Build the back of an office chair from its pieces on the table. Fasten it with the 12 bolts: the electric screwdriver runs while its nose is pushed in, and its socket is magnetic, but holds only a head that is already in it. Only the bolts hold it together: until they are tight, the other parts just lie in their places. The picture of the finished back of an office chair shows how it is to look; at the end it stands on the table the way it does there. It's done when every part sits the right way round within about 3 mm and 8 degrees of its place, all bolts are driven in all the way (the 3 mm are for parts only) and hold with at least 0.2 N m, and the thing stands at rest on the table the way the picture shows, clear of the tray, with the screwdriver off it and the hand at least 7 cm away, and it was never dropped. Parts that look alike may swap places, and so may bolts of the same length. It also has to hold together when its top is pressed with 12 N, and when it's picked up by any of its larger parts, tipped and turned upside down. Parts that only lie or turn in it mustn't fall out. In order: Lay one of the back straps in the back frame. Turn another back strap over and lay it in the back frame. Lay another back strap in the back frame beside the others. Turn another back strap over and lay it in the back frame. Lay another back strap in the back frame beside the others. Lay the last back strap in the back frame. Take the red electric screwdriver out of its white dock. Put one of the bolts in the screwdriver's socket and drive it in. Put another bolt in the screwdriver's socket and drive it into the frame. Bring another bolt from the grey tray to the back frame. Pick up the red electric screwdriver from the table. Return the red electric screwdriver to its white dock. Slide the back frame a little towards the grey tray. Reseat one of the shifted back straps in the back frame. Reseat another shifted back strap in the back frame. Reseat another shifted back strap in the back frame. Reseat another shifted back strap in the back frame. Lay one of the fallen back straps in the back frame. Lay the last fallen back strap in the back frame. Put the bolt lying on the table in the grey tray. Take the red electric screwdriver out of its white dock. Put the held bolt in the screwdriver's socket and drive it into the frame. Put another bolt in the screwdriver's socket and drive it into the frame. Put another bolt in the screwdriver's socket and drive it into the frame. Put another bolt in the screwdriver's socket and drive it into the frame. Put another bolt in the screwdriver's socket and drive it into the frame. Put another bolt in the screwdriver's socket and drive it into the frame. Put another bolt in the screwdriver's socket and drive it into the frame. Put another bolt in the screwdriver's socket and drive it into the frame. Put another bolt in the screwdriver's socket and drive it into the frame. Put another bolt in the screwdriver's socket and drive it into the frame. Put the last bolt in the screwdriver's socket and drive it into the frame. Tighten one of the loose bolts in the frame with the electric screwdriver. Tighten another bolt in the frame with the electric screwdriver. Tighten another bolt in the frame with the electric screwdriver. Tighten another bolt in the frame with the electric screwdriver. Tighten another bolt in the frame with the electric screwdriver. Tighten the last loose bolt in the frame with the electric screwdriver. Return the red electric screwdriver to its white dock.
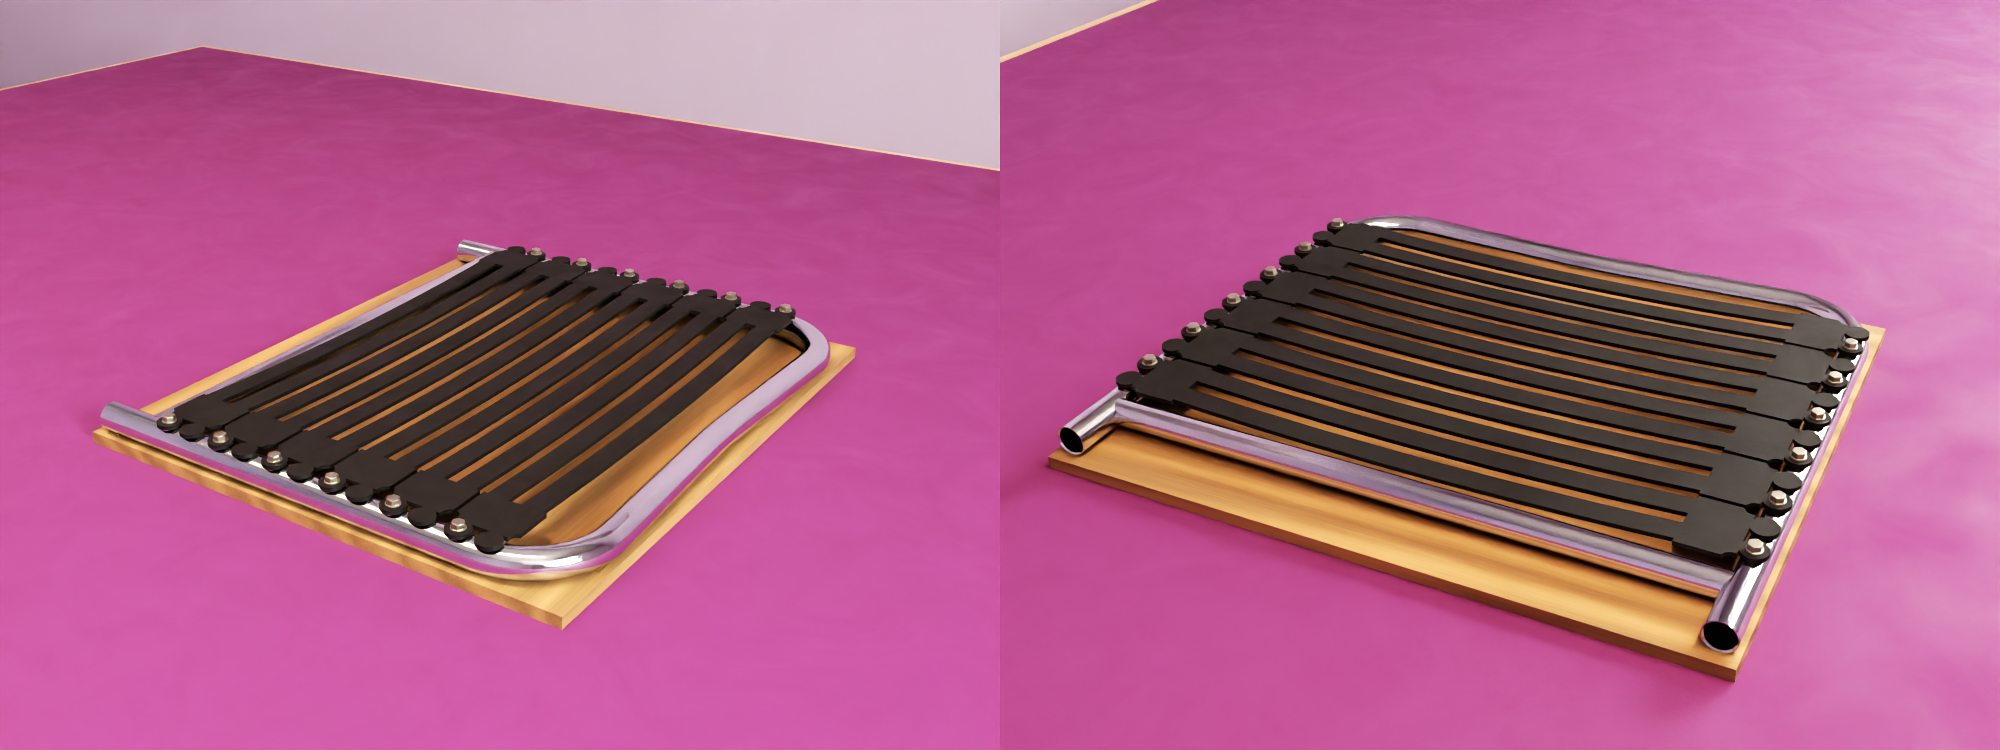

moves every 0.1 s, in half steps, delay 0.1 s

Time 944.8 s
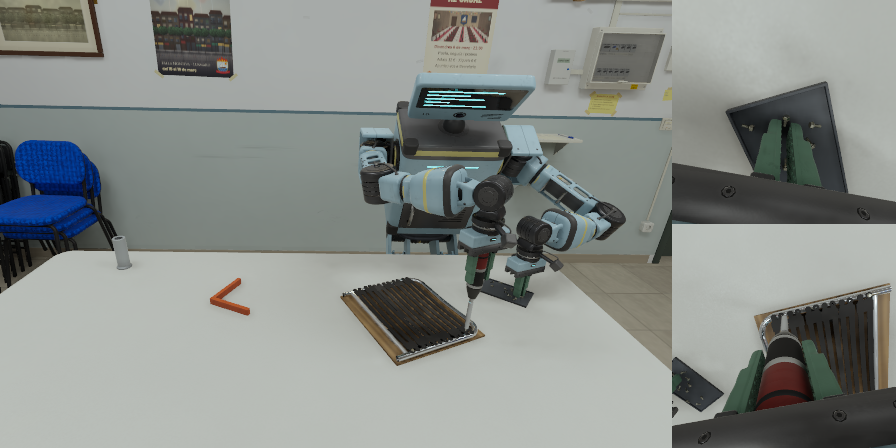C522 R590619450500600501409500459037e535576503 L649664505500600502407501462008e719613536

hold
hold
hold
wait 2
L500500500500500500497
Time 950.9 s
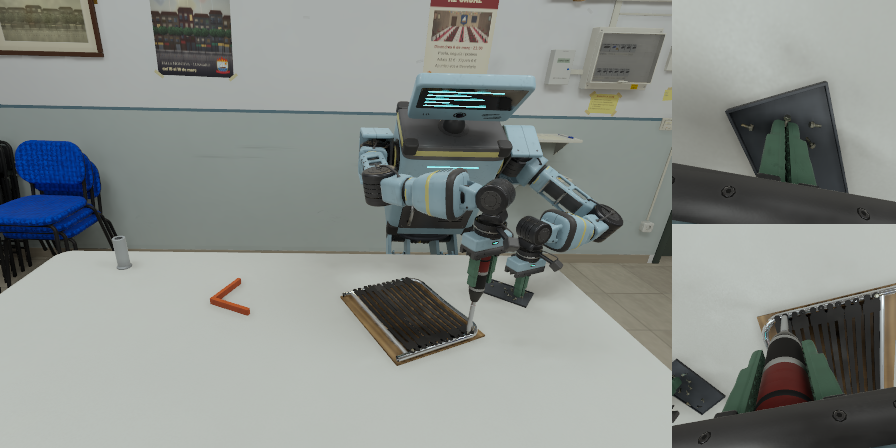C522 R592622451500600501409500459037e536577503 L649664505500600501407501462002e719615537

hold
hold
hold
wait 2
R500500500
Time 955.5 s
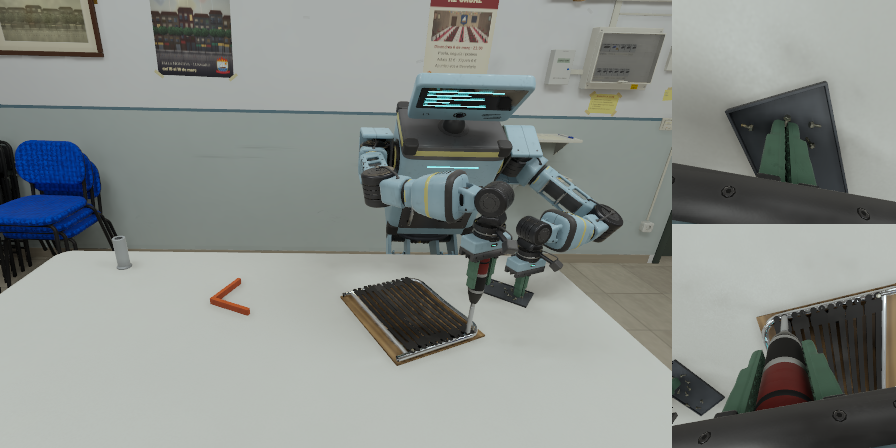C522 R592623451500600501409500459037e536578503 L649664505500600501407501462002e718615537

hold
hold
hold
hold
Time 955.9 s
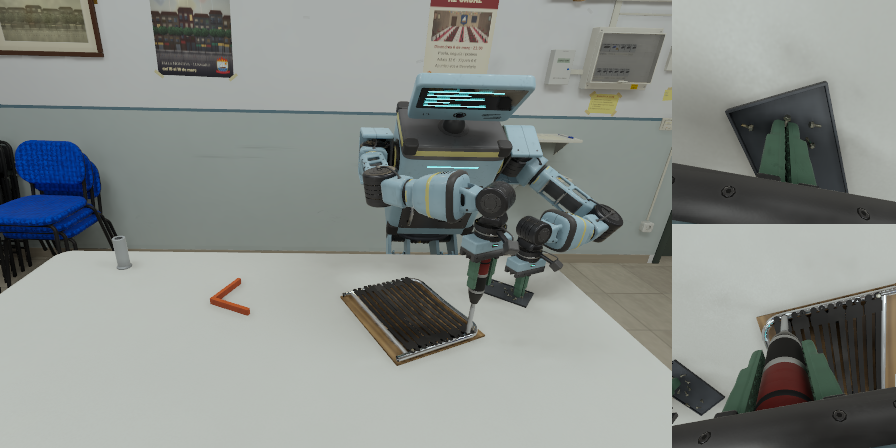C522 R592623450500600501409500459037e537578503 L649664505500600501407501462002e718615537

hold
hold
hold
hold
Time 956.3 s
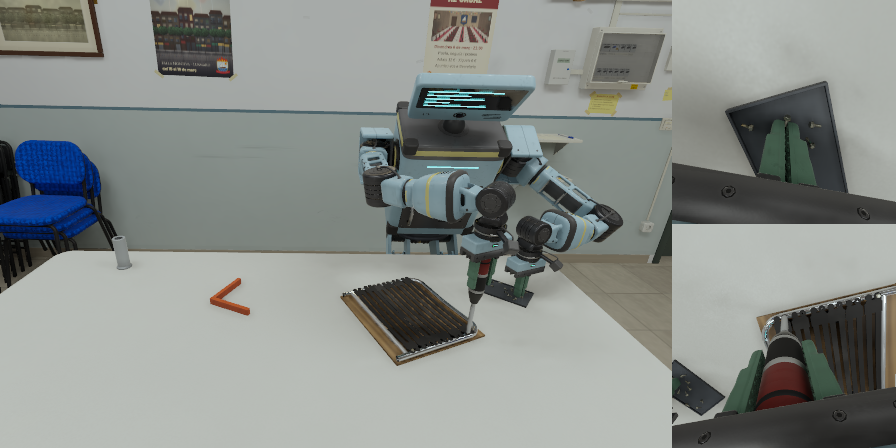C522 R592623450500600501409500459037e537578503 L649664505500600501407501462002e718615537

R500502500
R500506502
R500510502
hold
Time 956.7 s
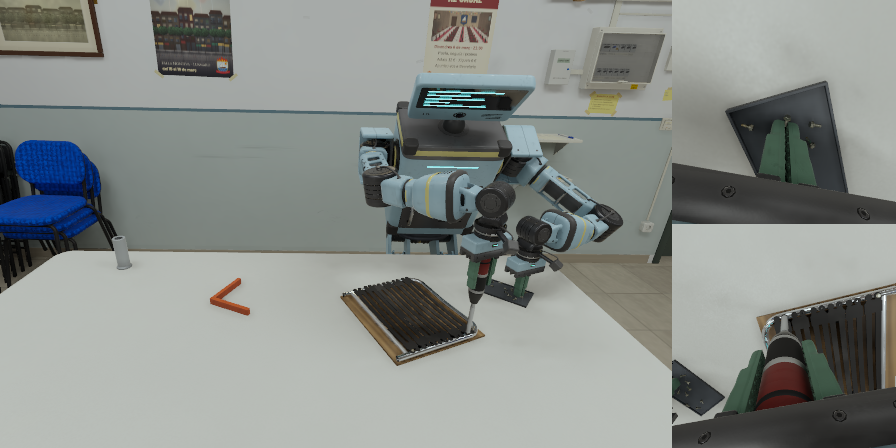C522 R592623451500600501409500459037e537578503 L649664505500600501407501462002e718615537

hold
hold
hold
hold
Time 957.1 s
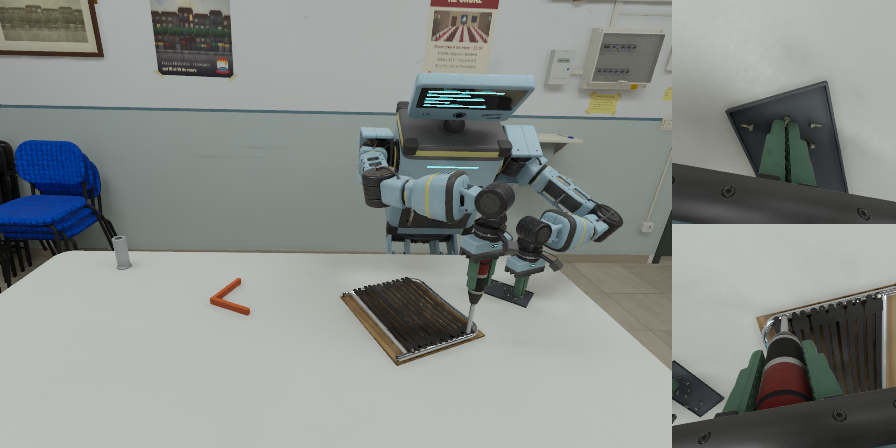C522 R592623451500600501409500459037e536578503 L649664505500600501407501462002e718615537

hold
hold
hold
R500508500
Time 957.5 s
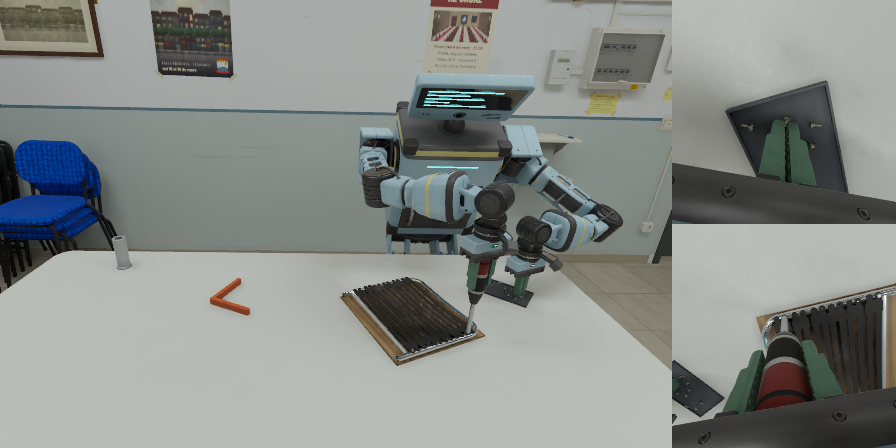C522 R592623451500600501409500459037e536578503 L649664505500600501407501462002e718615537

hold
hold
R500504498
R500500498
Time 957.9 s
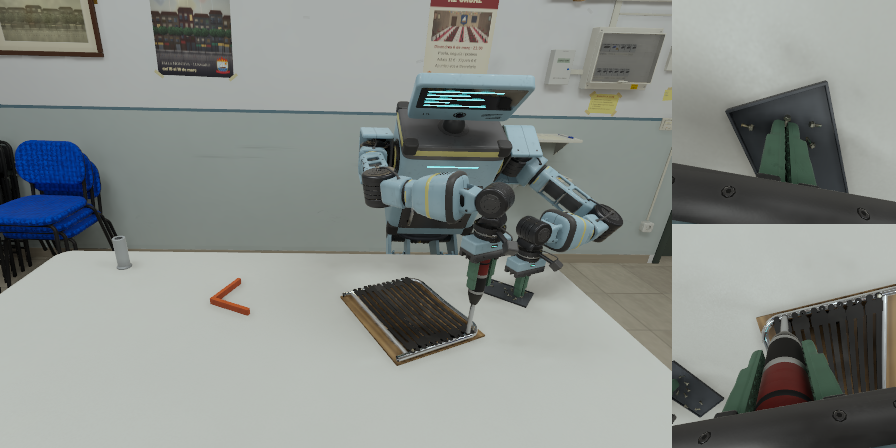C522 R592624451500600501409500459037e536578503 L649664505500600501407501462002e718615537

R502498500
hold
hold
hold
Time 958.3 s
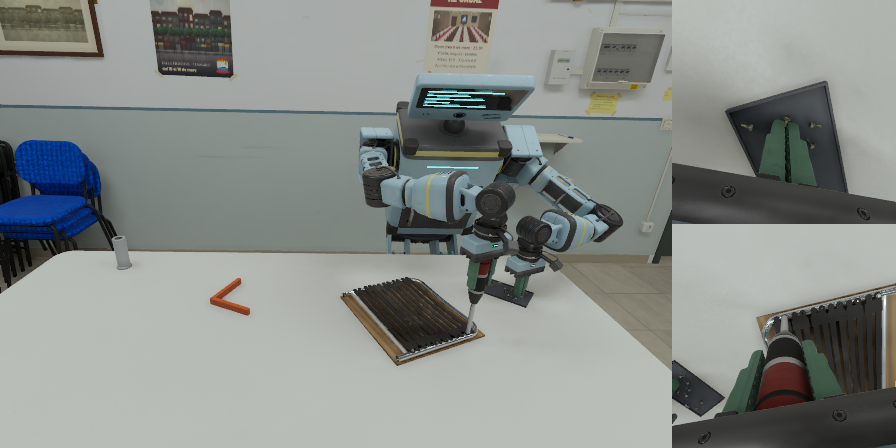C522 R592623451499600501409500459037e537578503 L649664505500600501407501462002e718615537

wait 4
R500502500
R500506500
R498510498
hold
hold
